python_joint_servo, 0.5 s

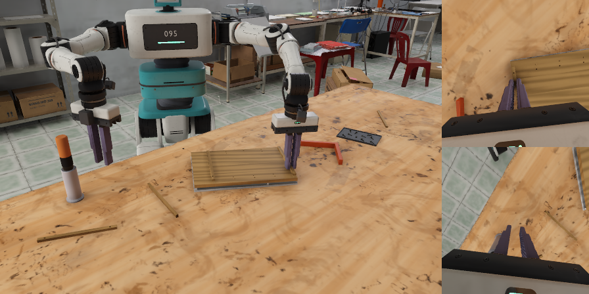R joints 88 27 -85 59 -94 92 -115, 604 -227 98, 1 0 -100, 55 83 0, 24. L joints 95 27 -122 42 -65 74 8, 623 332 36, 0 0 -100, -4 -100 0, 8. Torso joints 287. Base. Camera 1519 -37 580, -88 15 -45, 17 99 0
right.servo_j([1.536, 0.473, -1.482, 1.024, -1.642, 1.609, -2.012])
right.gripper.move(0.024)
left.servo_j([1.662, 0.474, -2.126, 0.740, -1.126, 1.298, 0.137])
left.gripper.move(0.008)
torso.move(0.287)
base.move(0.000, 0.000, 0.000)

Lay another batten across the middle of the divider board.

right.servo_j([1.519, 0.464, -1.457, 1.073, -1.669, 1.537, -1.532])
right.gripper.move(0.029)
left.servo_j([1.672, 0.475, -2.125, 0.744, -1.126, 1.307, 0.139])
left.gripper.move(0.024)
